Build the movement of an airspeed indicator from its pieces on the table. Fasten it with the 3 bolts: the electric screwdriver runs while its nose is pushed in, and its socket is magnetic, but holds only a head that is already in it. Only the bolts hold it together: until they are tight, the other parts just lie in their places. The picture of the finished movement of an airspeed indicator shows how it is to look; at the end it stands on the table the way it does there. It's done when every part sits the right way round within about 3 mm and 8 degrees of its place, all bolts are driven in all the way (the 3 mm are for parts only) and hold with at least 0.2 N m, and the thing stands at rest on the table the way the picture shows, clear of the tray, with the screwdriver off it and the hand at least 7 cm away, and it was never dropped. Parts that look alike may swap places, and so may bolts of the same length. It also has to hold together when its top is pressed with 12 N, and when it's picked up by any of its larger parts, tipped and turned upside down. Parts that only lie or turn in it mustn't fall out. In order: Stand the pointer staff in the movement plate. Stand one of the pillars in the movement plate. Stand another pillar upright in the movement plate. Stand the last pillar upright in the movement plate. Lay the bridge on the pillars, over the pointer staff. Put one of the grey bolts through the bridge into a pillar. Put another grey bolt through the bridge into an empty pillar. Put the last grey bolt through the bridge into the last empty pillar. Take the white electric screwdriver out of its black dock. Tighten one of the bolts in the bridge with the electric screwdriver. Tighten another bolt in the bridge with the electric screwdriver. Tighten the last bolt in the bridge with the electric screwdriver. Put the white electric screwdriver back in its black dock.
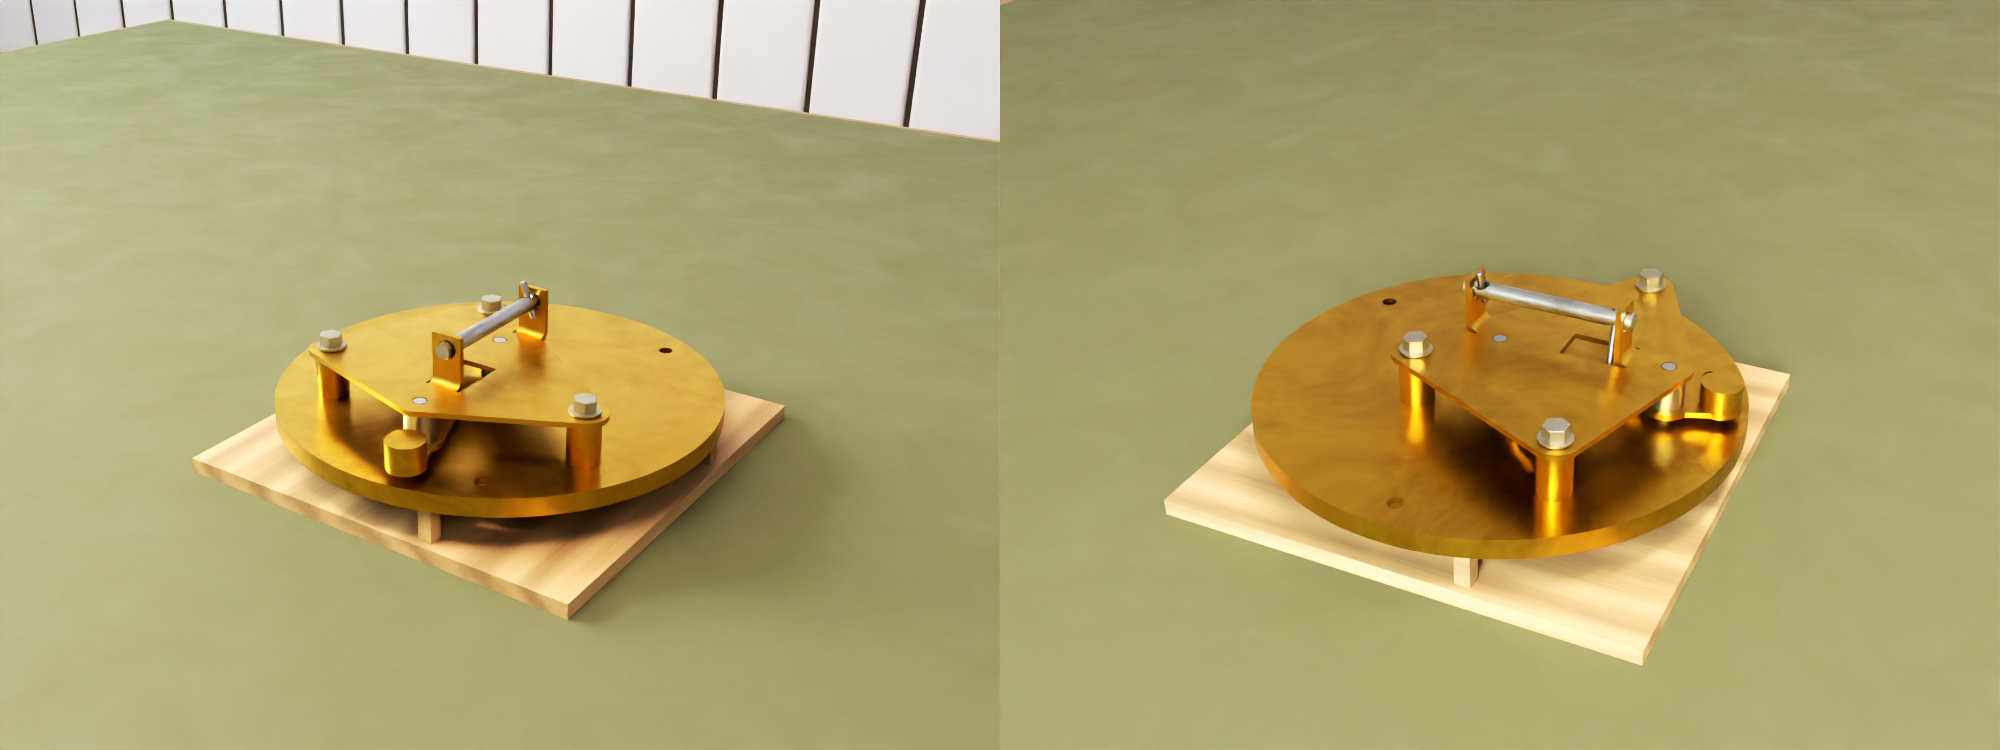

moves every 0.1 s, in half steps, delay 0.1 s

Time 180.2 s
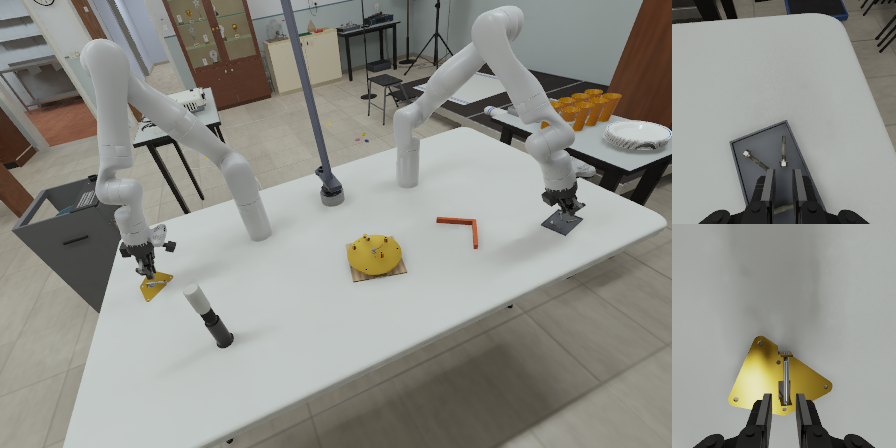C538 R322672423475597498524504403020e354524459 L664673449548587512525499403014e597542481

R491530496
R492528498
R493522500
R495516499
R497512499
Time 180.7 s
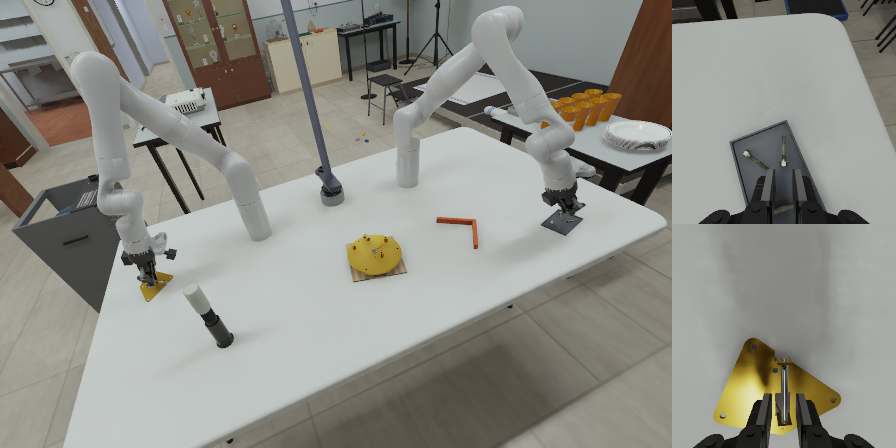C538 R319679422476597499524505403020e349528452 L664673449548587512525499403014e597542481

R498506501
R500504500500502500480
hold
hold
hold
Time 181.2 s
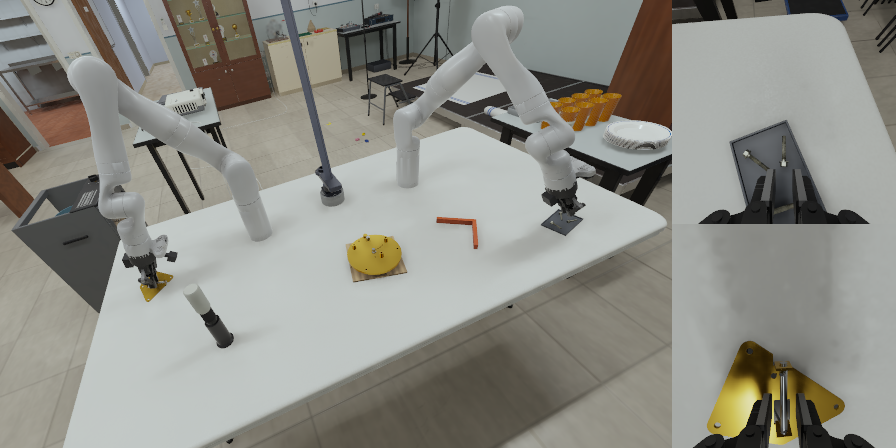C538 R319681422476597499523505403018e349530450 L664673449548587512525499403014e597542481

hold
hold
hold
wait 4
Re517496485
hold
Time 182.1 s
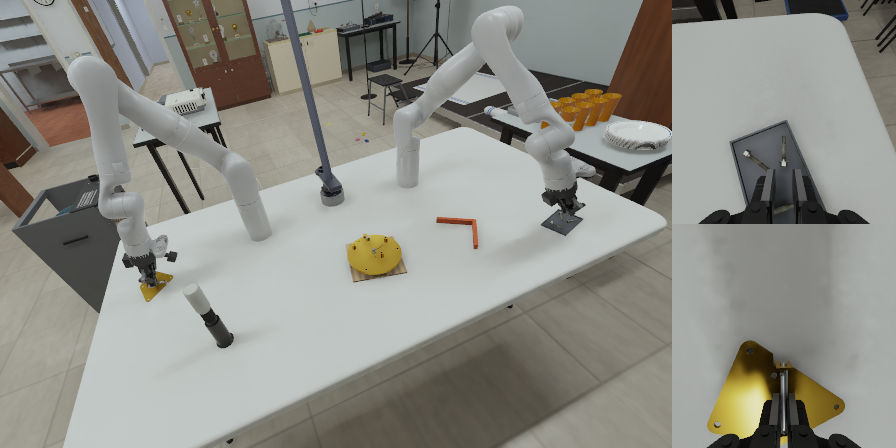C538 R319681422476597499523505403005e349530450 L664673449548587512525499403014e597542481

hold
hold
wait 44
R500496500
R500492500
R500482500
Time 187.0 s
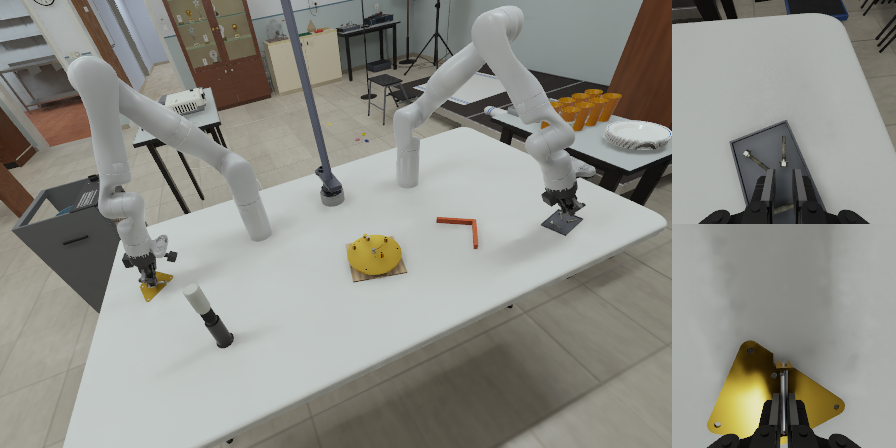C538 R319681422476597499523505403005e351529448 L664673449548587512525499403014e597542481

R503472501
R510462501500502500500
R524460505500506500500
R542458505499512498500
R567456507498518497500
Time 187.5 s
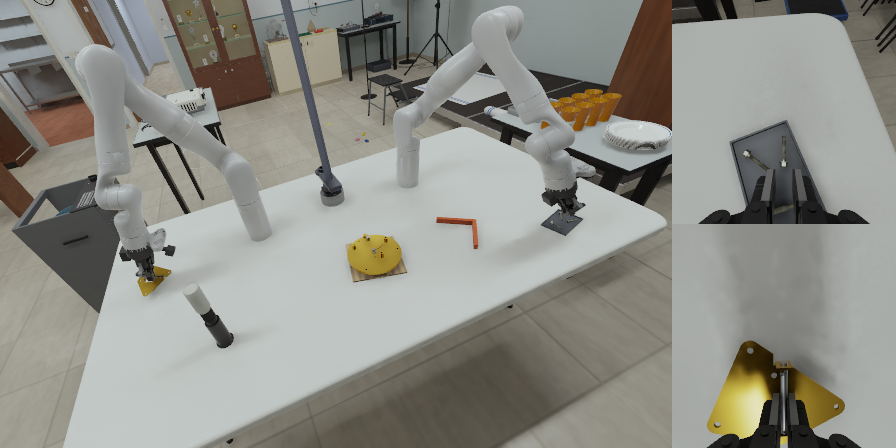C538 R321673423476597499522505402005e355525455 L664673449548587512525499403014e597542481

R586456505498522497500
R599460507498524497500
R601464506497526495500
R603470505499526494500
R603476505499528494500
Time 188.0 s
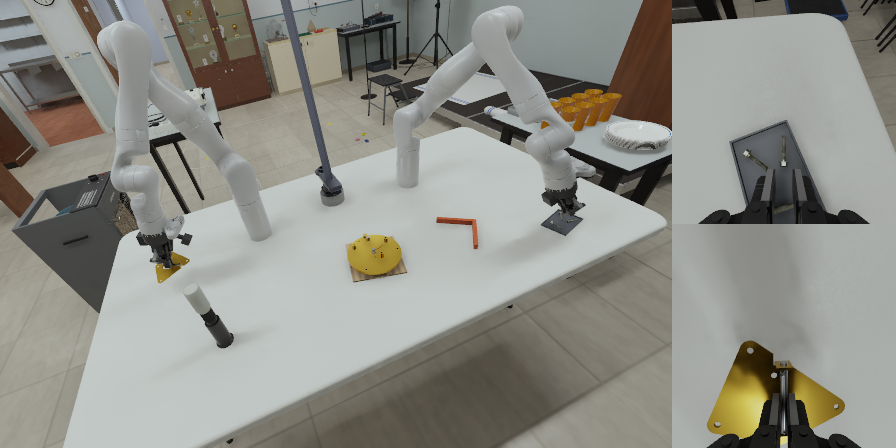C538 R343662425478598502502502400005e372516462 L664673449548587512525499403014e597542481

R604478507497528495500
R604478507495528496500
R605478506497528495500
R603480502497526495500
R599484502497526495500
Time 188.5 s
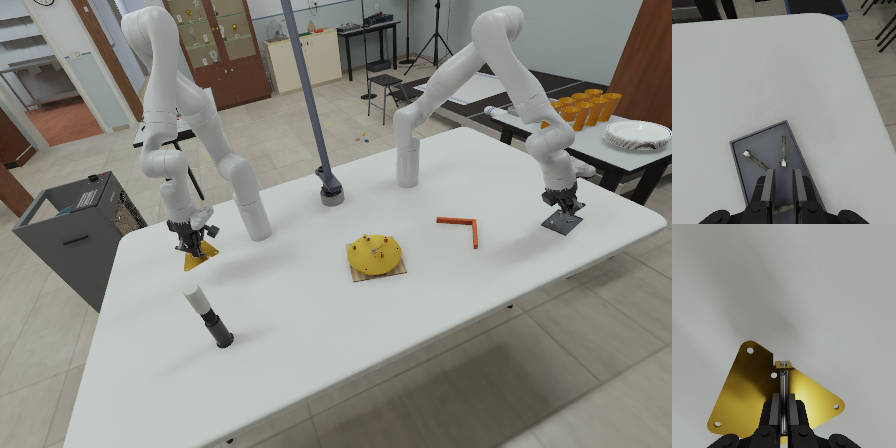C538 R370656427482598504477499403005e387513469 L664673449548587512525499403014e597542481

R594488503497524495500
R594490505497524495500
R592490506496522498500
R587492507496522498500
R581492508498520497500
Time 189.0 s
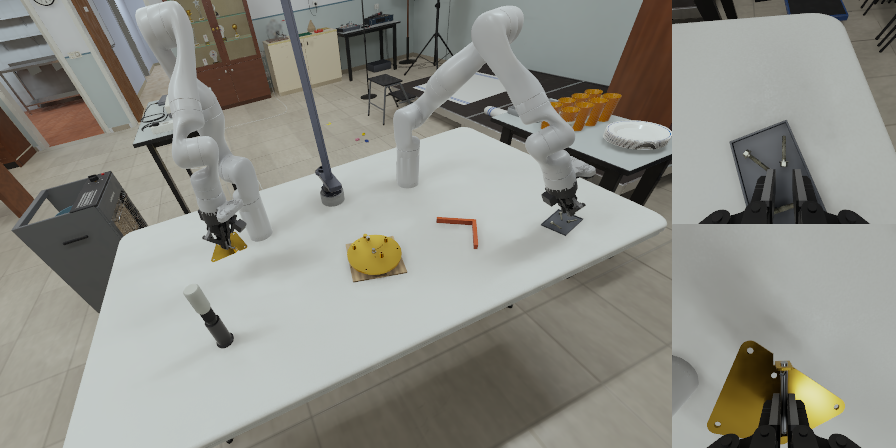C538 R394652428485599504456497410005e394512473 L664673449548587512525499403014e597542481

R575494505498518497500
R572494504496518498500
R569494503496518498500
R568494504496518498500e496502477
R565498504498516497500
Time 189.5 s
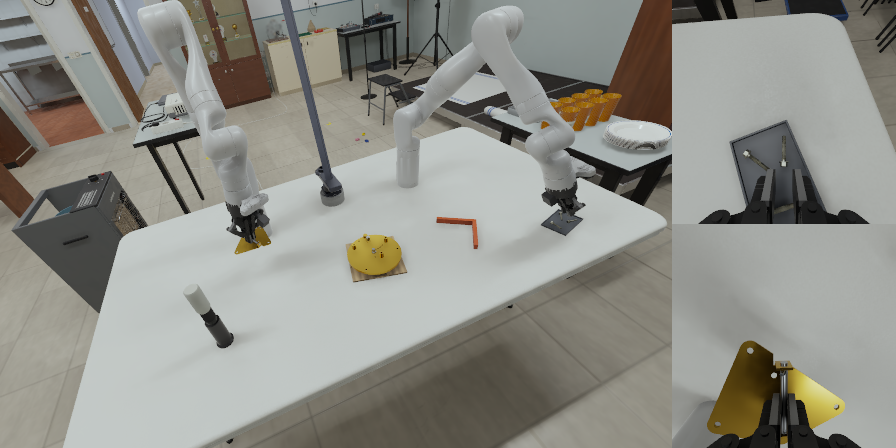C538 R414650430487599503441495419005e396512471 L664673449548587512525499403014e597542481

R564500502498516497500
R567500503497516499500
R567500503497518499500
R566500505497518499500
R566498505497518499500
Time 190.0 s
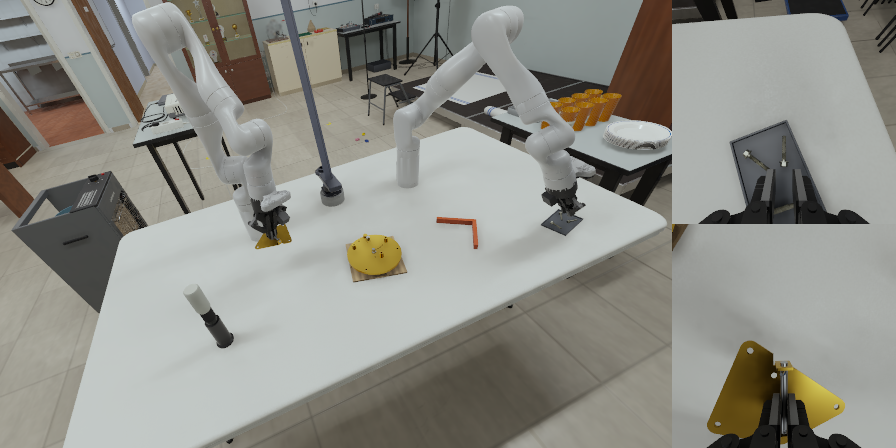C538 R430650432488599502429493430005e397513462 L664673449548587512525499403014e597542481

R573498506497516499500
R577502506496518498500e543510466
R578506507497520499500
R579506505497520499500
R581506504496520500500
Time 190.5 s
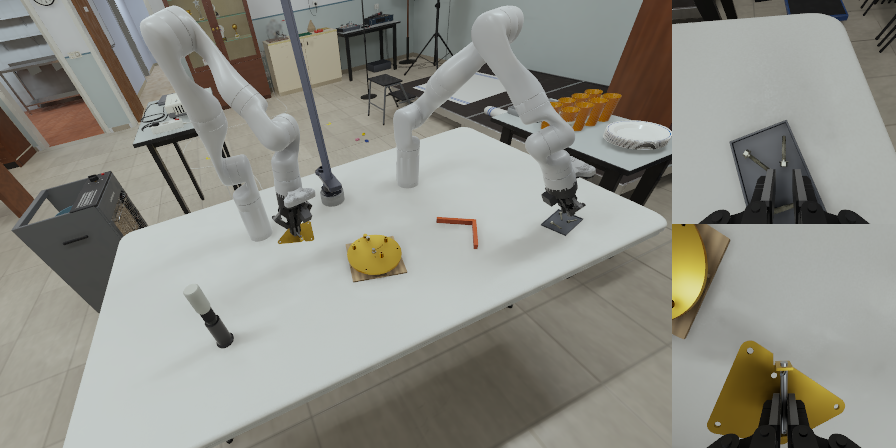C538 R449651434489599502418492443005e406515451 L664673449548587512525499403014e597542481

R585510503495522499500
R592512506495524499500
R599514507496524500500
R605516506494526501500
R607520504494526501500
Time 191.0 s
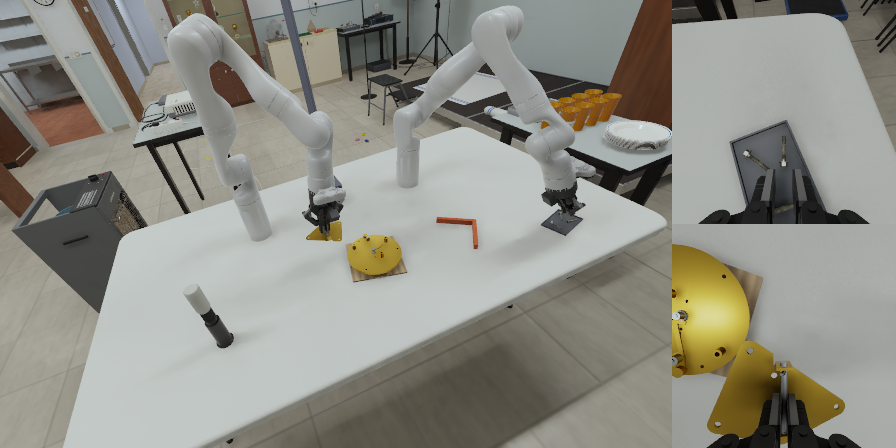C538 R472654435489599500408490461005e423521442 L664673449548587512525499403014e597542481

R605520508494526501500
R596522509497526502500
R586526508496522500500
R565530504496518500500
R544530504497510499500
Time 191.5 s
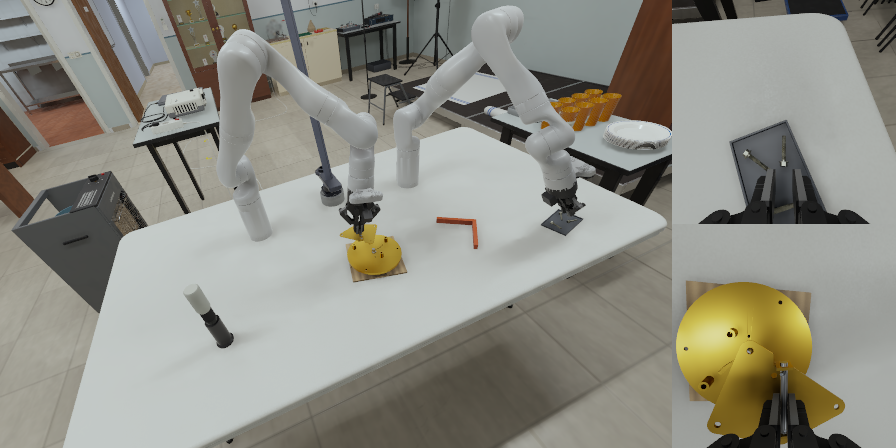C538 R498659437487599499402487484005e447531439 L664673449548587512525499403014e597542481

R522526501499506498500
R509518499
R502508499
R500502500500500500500
hold
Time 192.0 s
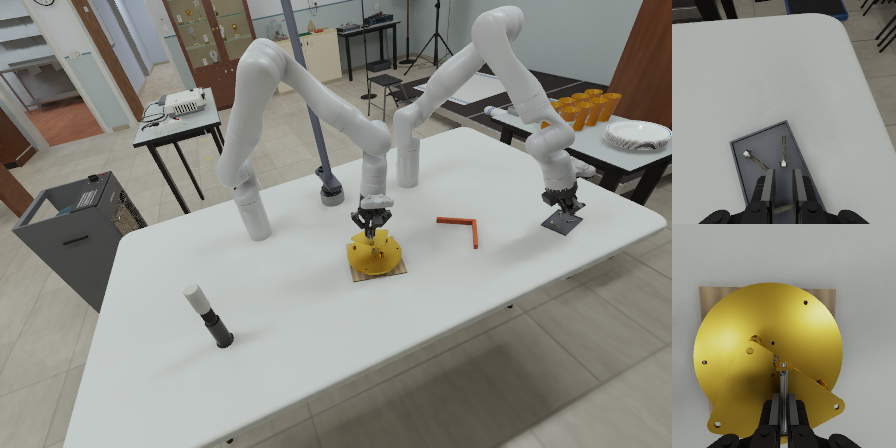C538 R504665438487599498401487490005e454536439 L664673449548587512525499403014e597542481

hold
hold
hold
hold
hold
hold
hold
R500500500
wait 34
R500500500
R500506500
R498512501
R497514499
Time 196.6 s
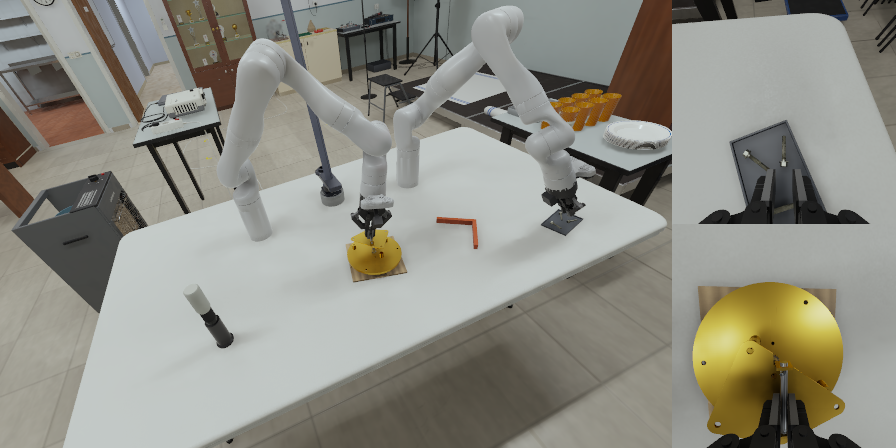C538 R504666438487599498401487490005e454536439 L664673449548587512525499403014e597542481

R500512500
R502510499499500498500
R500510500
R499508498
R498508501
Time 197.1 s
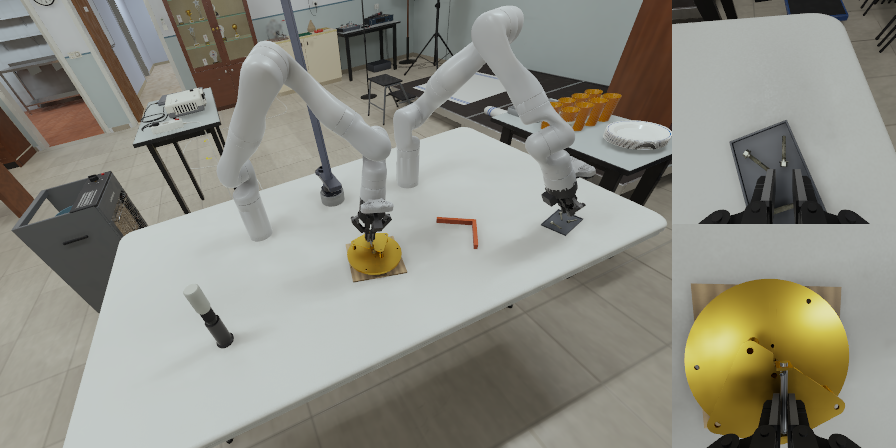C538 R504669438487599498401487490005e455537439 L664673449548587512525499403014e597542481

R498506501
R500504500
hold
R500502500
hold
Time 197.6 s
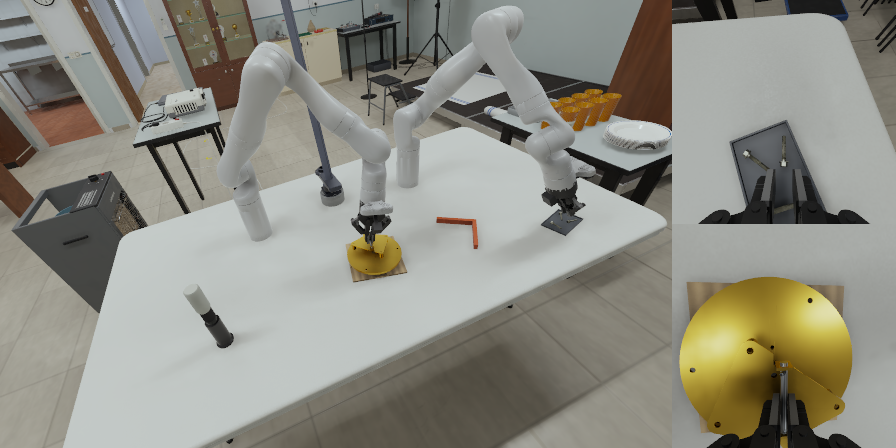C538 R504671438487599498401487490005e456538438 L664673449548587512525499403014e597542481

hold
hold
hold
Re511488538
hold
R502498499497500499500
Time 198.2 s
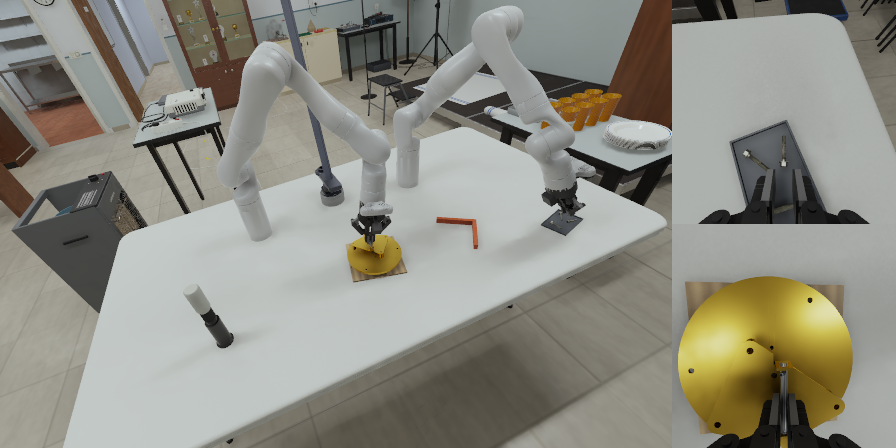C538 R504671438487599498401487490005e457537441 L664673449548587512525499403014e597542481

hold
hold
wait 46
R500500500
R500500500501500502500
hold
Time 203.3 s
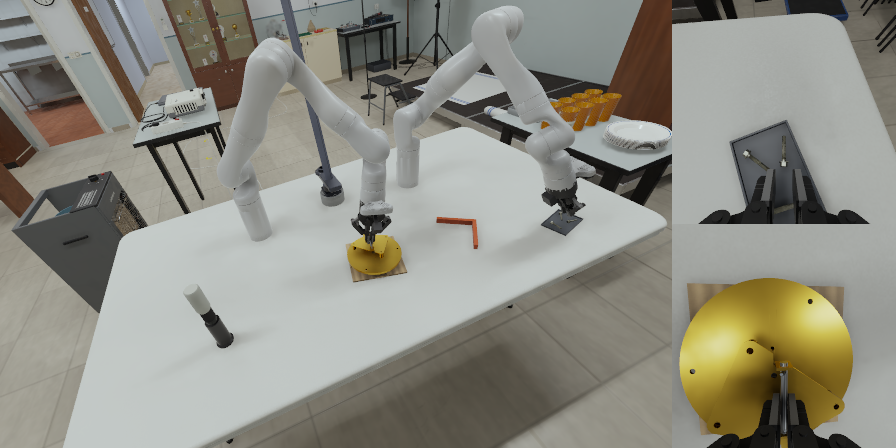C538 R504671438488599497401487490005e458536444 L664673449548587512525499403014e597542481

R500500500
hold
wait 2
Re504498511
hold
hold
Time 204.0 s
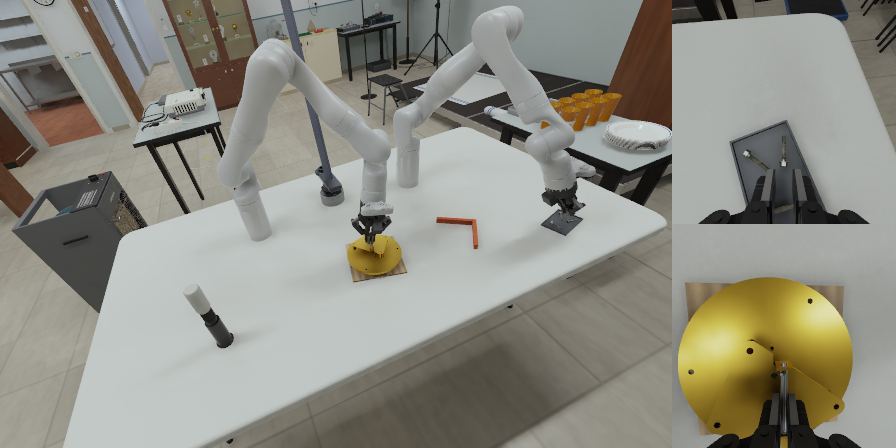C538 R504671438487599498401486490005e458537444 L664673449548587512525499403014e597542481

hold
hold
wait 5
R500500500498500501514
R500500500498500501512
hold
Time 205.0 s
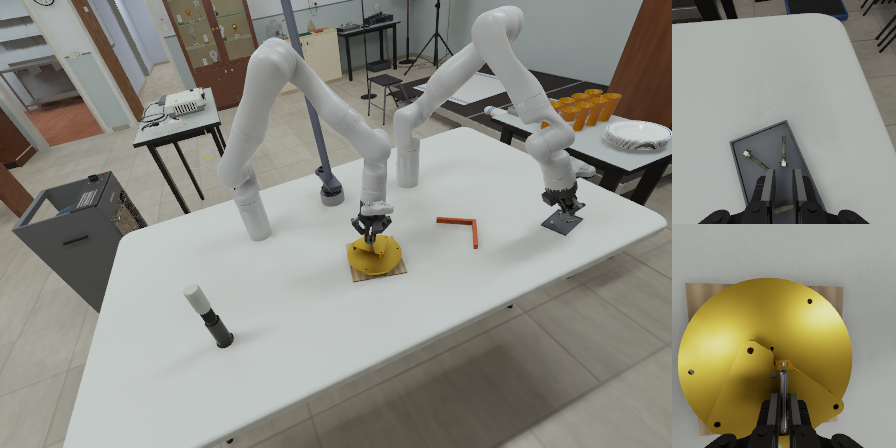C538 R504671438486599497401486490018e459537445 L664673449548587512525499403014e597542481

hold
hold
R498496501
R500490500
R502480499
R503476498
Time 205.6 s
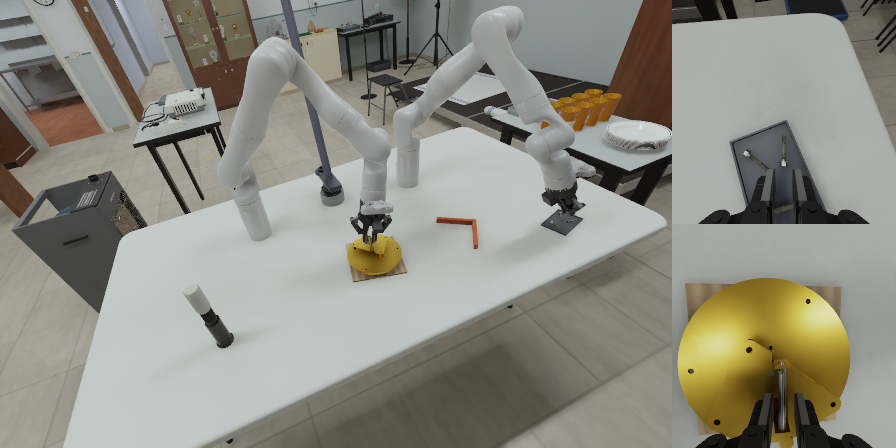C538 R504670438486599497402486490018e458536446 L664673449548587512525499403014e597542481

R501472497
R502474499
R503480501
R501490502
hold
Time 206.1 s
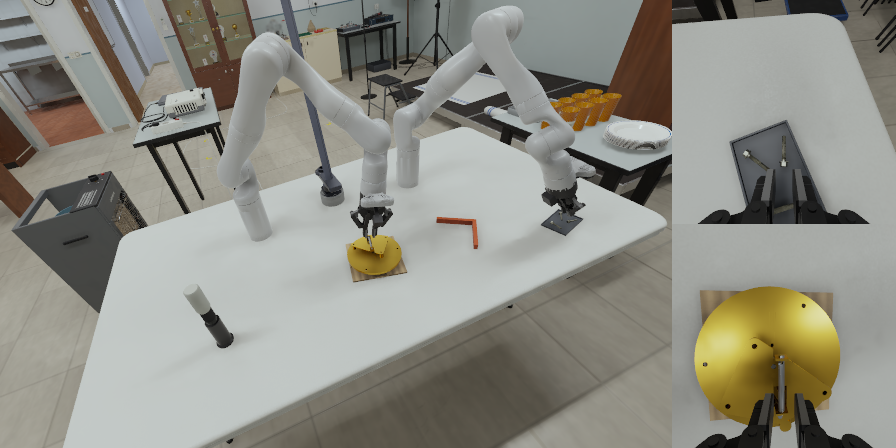C538 R504664437486599497401486490018e455534447 L664673449548587512525499403014e597542481

hold
hold
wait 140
R500494500
R499486498500500500540
R494472494502500499540
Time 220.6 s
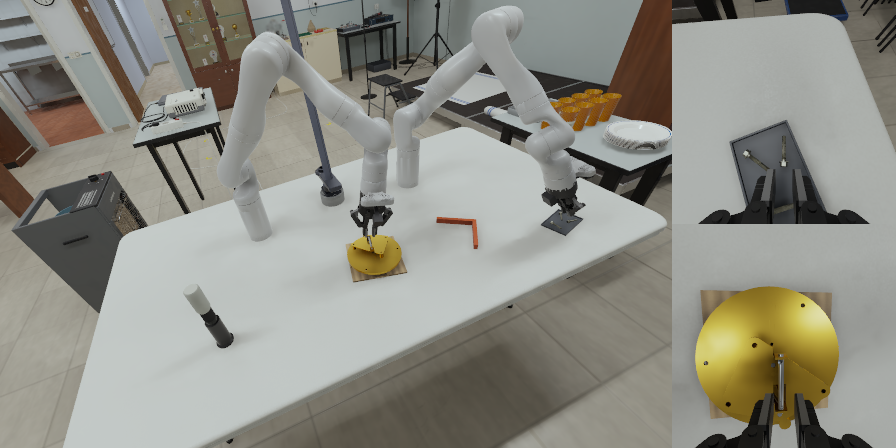C538 R504663437486599497402486490018e455533447 L664673449548587512525499403014e597542481

R484460489502500499540
R472446479499500498521
R454438473
R439436464501500497500
R429438458
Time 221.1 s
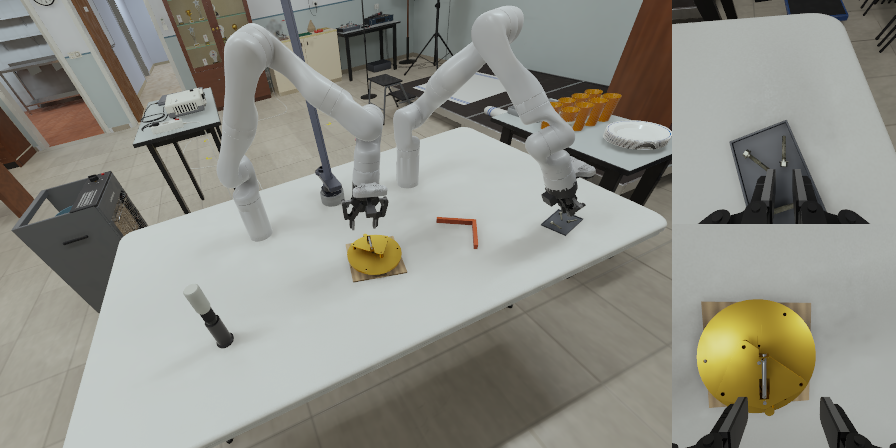C538 R499652434487599497401487490060e445527448 L664673449548587512525499403014e597542481

R424444454502500499500
R423448455502500499500
R420452454501500497500
R424450454501500497500
R422452453
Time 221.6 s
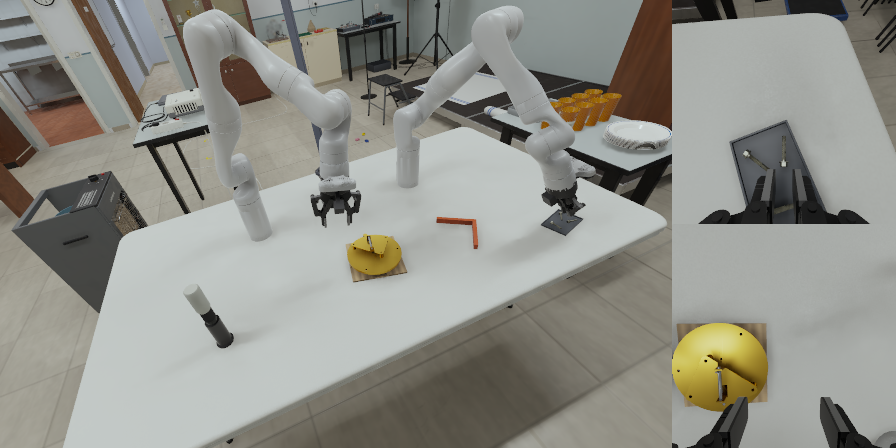C538 R479637422490599497401490489060e425518452 L664673449548587512525499403014e597542481

R417454449502500499500
R415460446501500497500
R415464446501500497500
R417468445
R417470442501502497500
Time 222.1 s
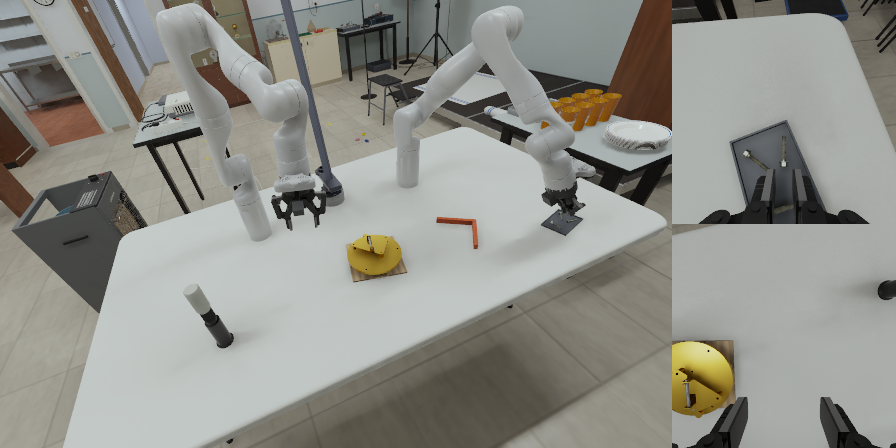C538 R458626408492600498401492489060e411514458 L664673449548587512525499403014e597542481

R415474443
R411474443501500497500
R409480444
R408482442501500497500
R410486441
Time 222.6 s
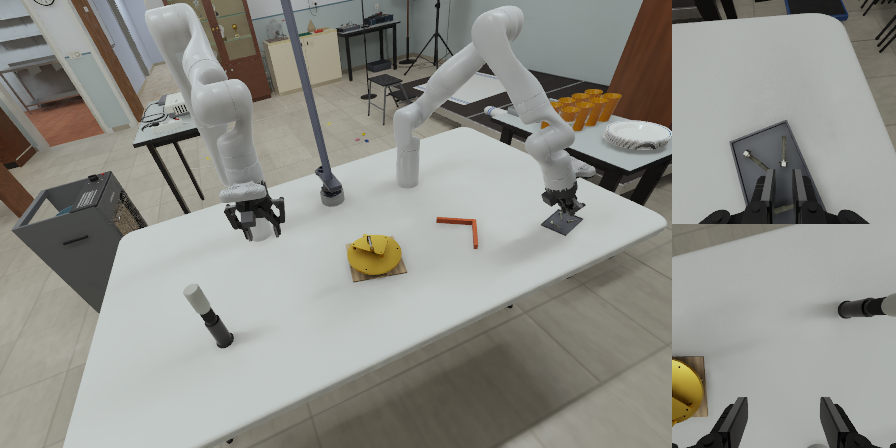C538 R436619393495600499401495489060e405513460 L664673449548587512525499403014e597542481

R409488440501502497500
R412492440e477508465
R409494444501500497500
R414500448501500497500
R413506447501500497500
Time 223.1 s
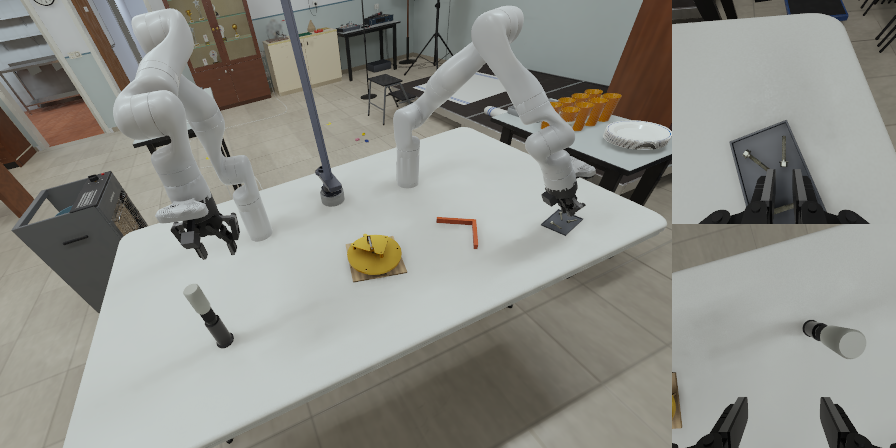C538 R413616378497600500401497489060e400515453 L664673449548587512525499403014e597542481

R429516454501500497500
R443524466
R467524480
R482520490
R494512497
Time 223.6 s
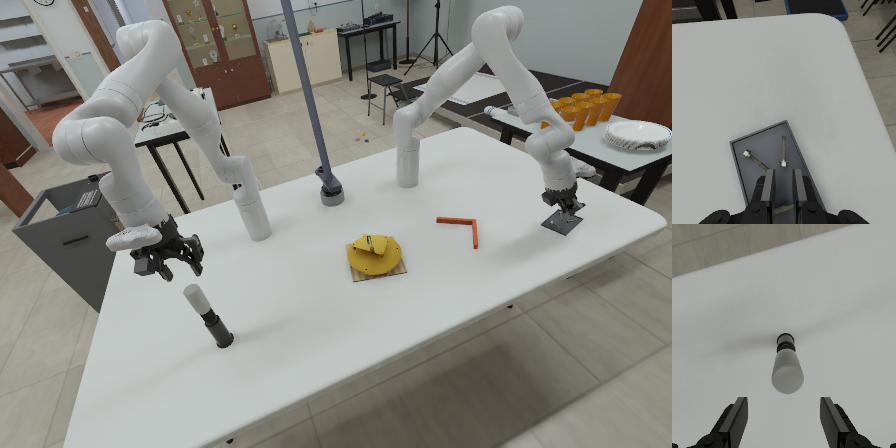C538 R396620368499600500401500489060e395518443 L664673449548587512525499403014e597542481

hold
R500500500
hold
hold
hold
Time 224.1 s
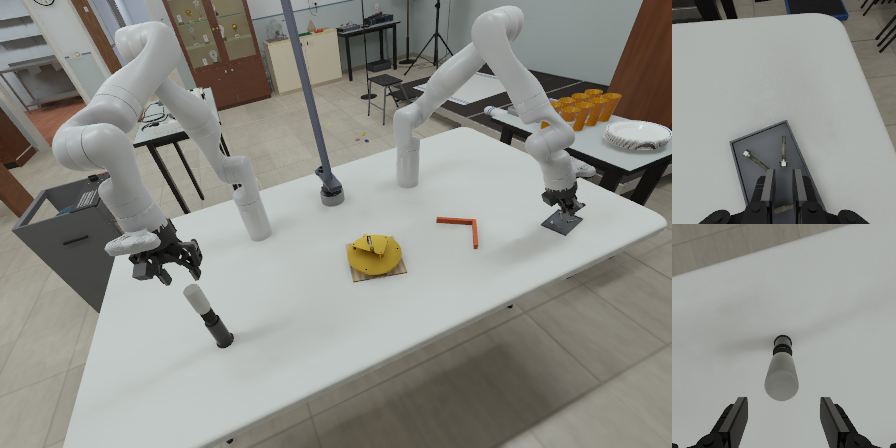C538 R395622367499600500401499489060e395518442 L664673449548587512525499403014e597542481

hold
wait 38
L501502502
L504508502
L506516503
L511522503500502500500
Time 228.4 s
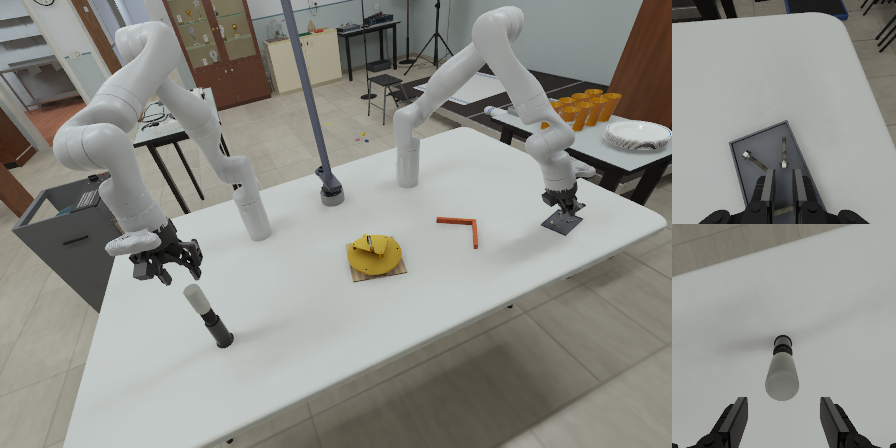C538 R395622367499600500401499489060e395518442 L664674450548587512525499403014e598543480

L514526504
L515528505
L514526504
L513522502
L508518502
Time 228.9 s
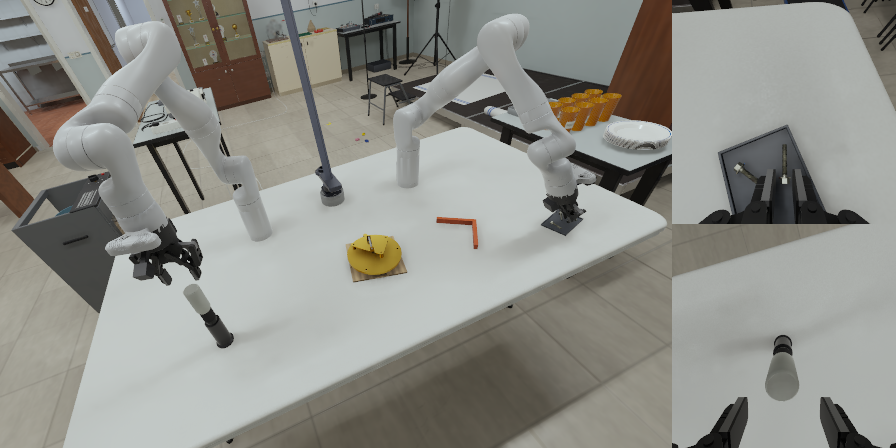C538 R395622367499600500401499489060e395518442 L668681451548587511524499403014e601547478

L507512500
L504508500
L503508501500502500486
L501506502
L501502502500500500500
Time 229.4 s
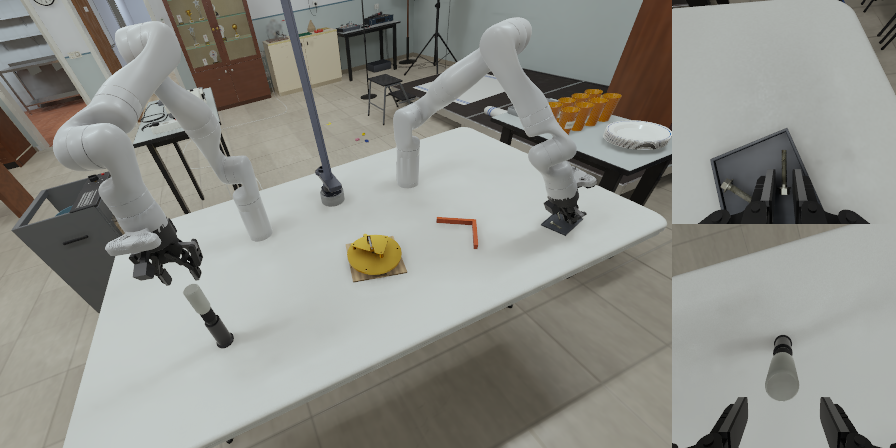C538 R395622367499600500401499489060e395518442 L669683451549587511523499403015e602549477

hold
hold
hold
hold
hold
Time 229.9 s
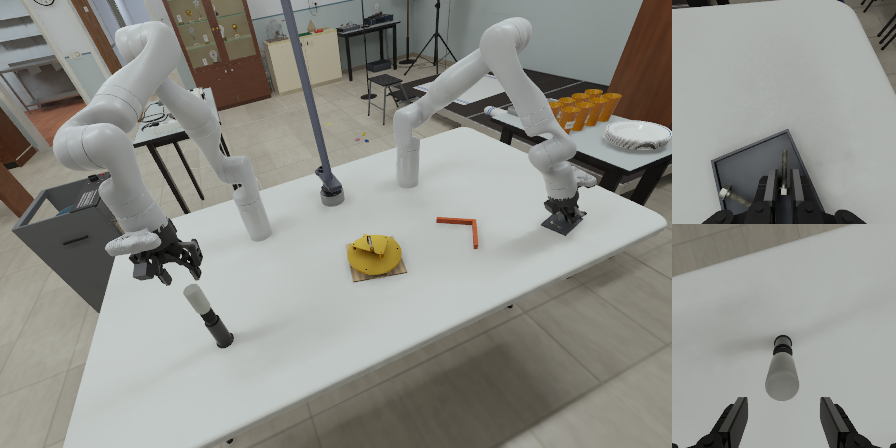C538 R395622367499600500401499489060e395518442 L669683451549587511524499403011e602549477

hold
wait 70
L497498499
L497490499
L497476499
L496462498
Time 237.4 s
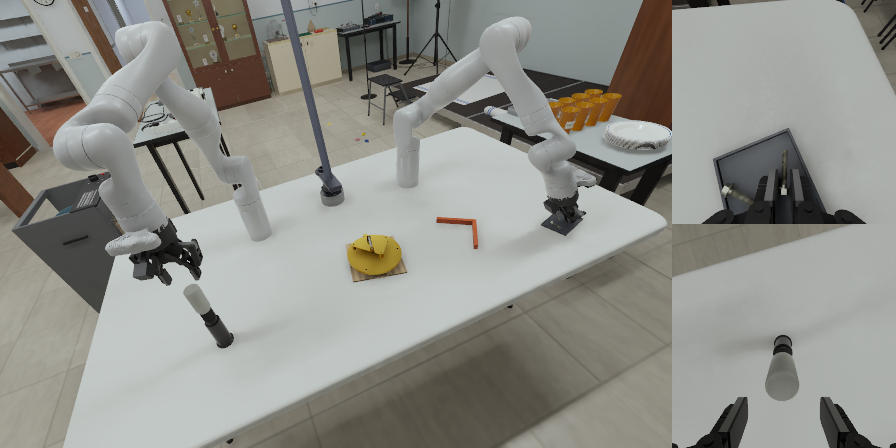C538 R395622367499600500401499489060e395518442 L669682451549587511523499403010e602548477

L485456497499502505500
L466454497498504513500
L441454495497506518500
L417456493497508523500
L401456493497508527500
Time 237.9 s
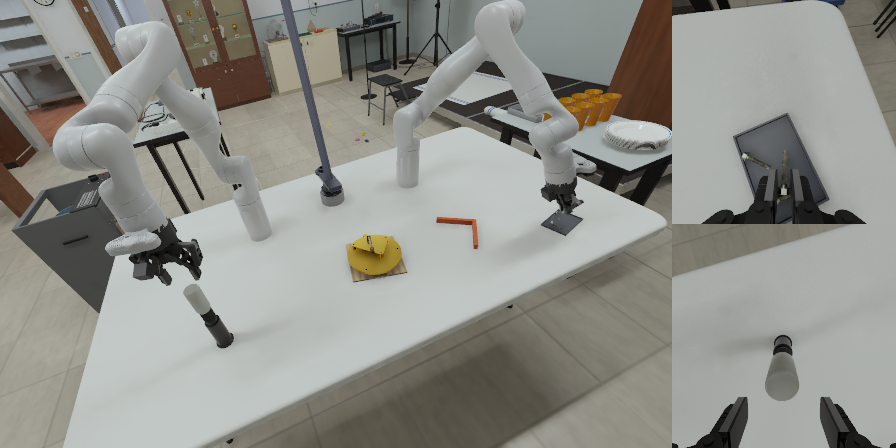C538 R395622367499600500401499489060e395518442 L660670450541591508520499402010e601540487

L396458496497508530500
L390464498496510533500
L388470499496510533500
L391474497496510533500
L393476496497510534500
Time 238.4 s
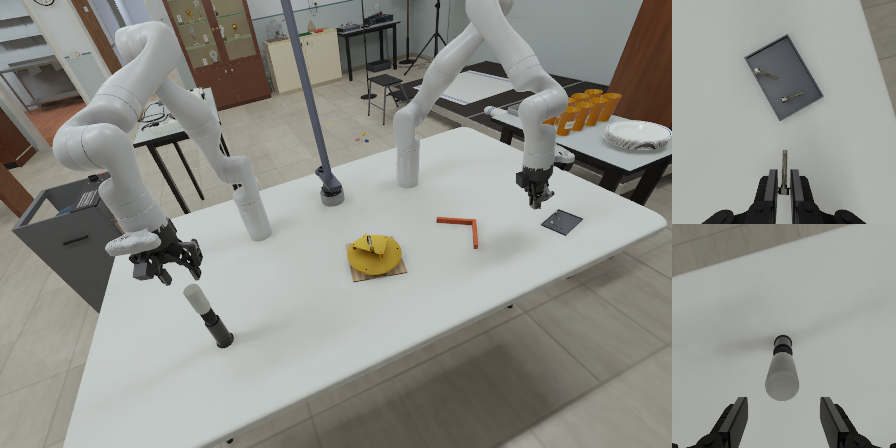C538 R395622367499600500401499489060e395518442 L632661449518598501512499401010e599530502

L392478498499512533500
L388476499499512533500
L385480498500510535500
L385482493501510534500
L389488493501512534500
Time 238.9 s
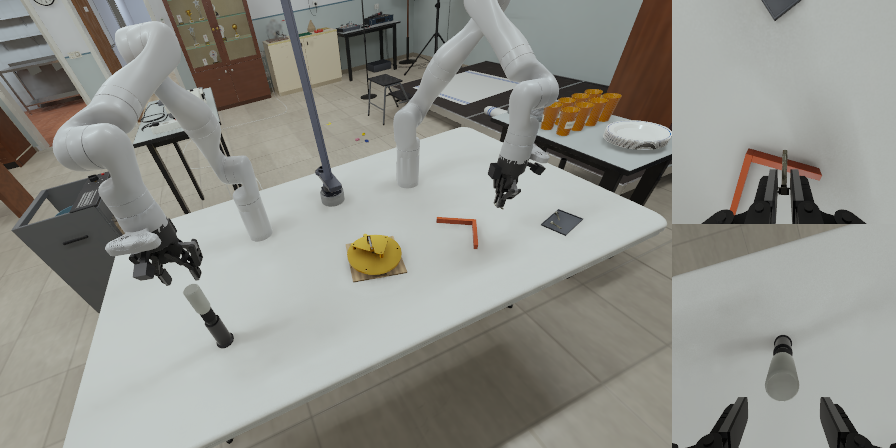C538 R395622367499600500401499489060e395518442 L604655447490599499502499400010e600528509

L391490497501512534500
L391494497502510536500
L388496494504510535500
L385502498504512535500
L384504501503512533500
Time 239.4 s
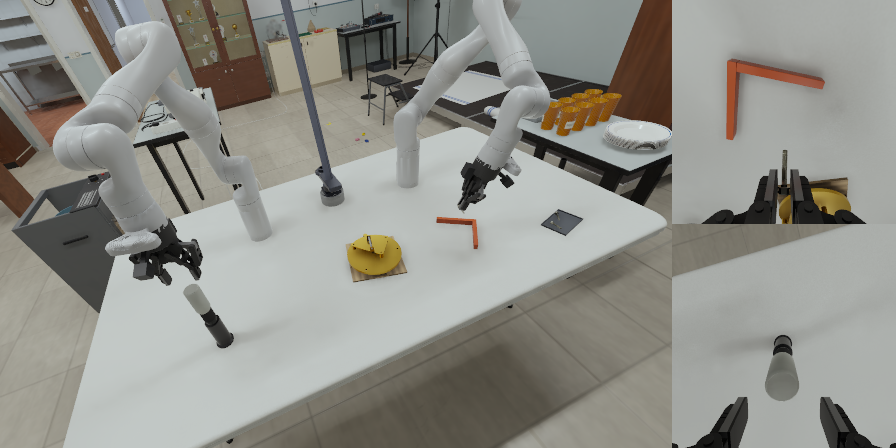C538 R395622367499600500401499489060e395518442 L575653446462592503492500400010e606532507

L385508502506510534500
L388508499506510534500
L390510495506510534500
L392512494505510532500
L393518496507510531500
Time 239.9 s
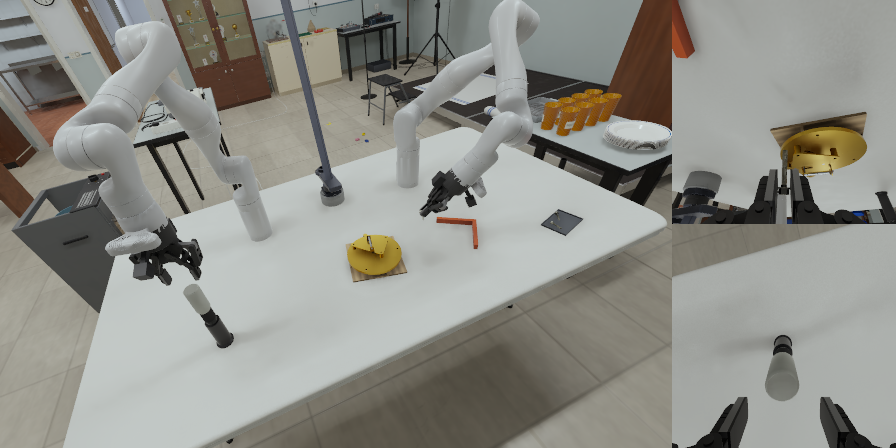C538 R395622367499600500401499489060e395518442 L546655445438577512482500402010e614543496

L396524496506510529500
L408532498506510526500
L429534498506506522500
L454534497505504516500
L473532497501502509500
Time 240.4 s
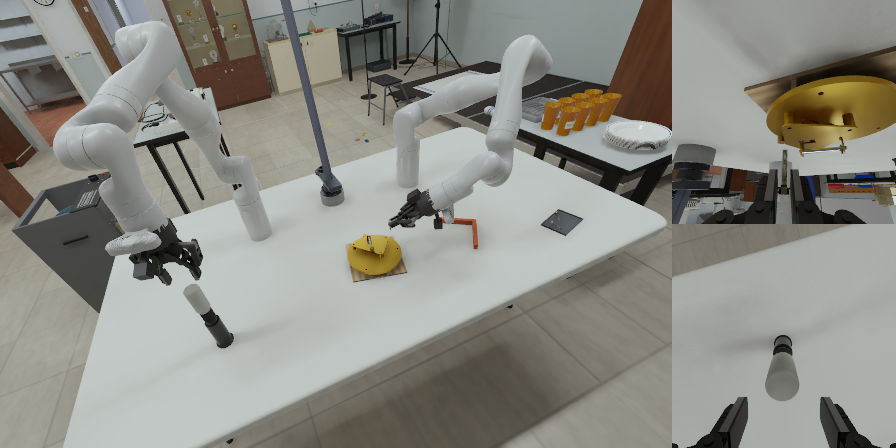C538 R395622367499600500401499489060e395518442 L523662444423560521474501403010e620563479

L487526498
L496516500
hold
L500502500
hold
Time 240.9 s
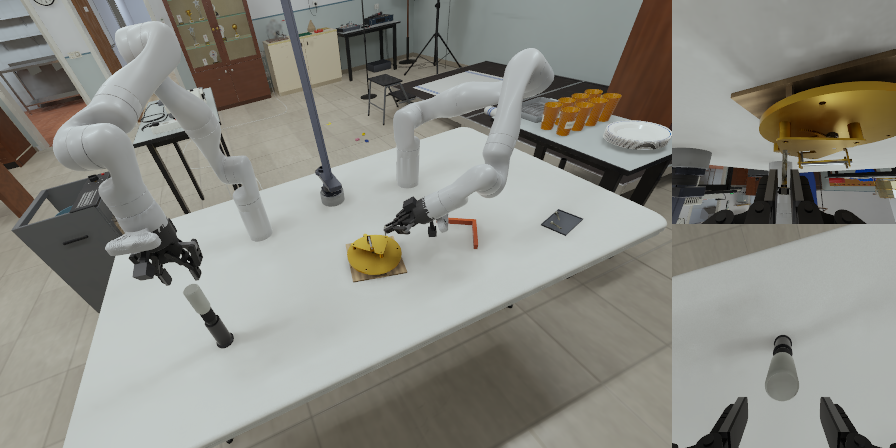C538 R395622367499600500401499489060e395518442 L520666444422558522473500404010e621571474

hold
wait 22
L501502502
L501504502
L501506502
L500506500
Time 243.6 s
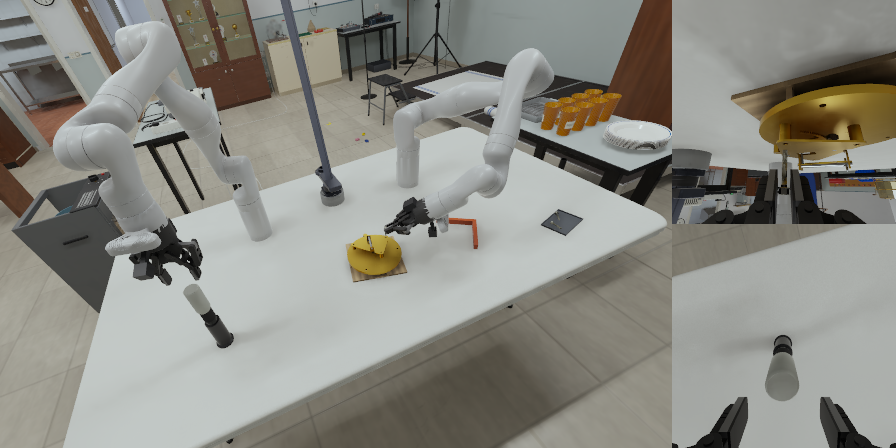C538 R395622367499600500401499489060e395518442 L520667444422559522473500404010e621571474

L500506500
hold
L500504500
hold
L500504500
